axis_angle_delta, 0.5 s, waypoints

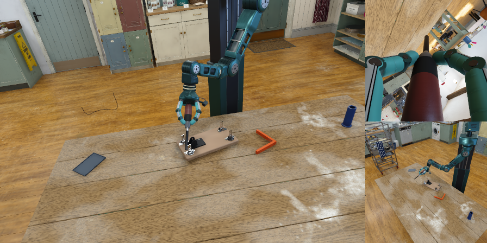R 189 -589 257, 57 -62 -53, 50 -26 83, 23, tips 0 -21 152, 16 9 151, -18 10 152. Base. Camera 897 -1123 870, -67 48 -56, 64 76 -11

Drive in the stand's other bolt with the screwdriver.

position: -3.2 -3.2 0.1; rotation: 0.33 -0.45 -0.83 40.5; gripper: 0.8; thumb: 0.0 2.1 -1.1; index: -2.4 -1.7 -1.7; middle: 2.7 -1.6 -1.8
base: 0.0 0.0 0.0
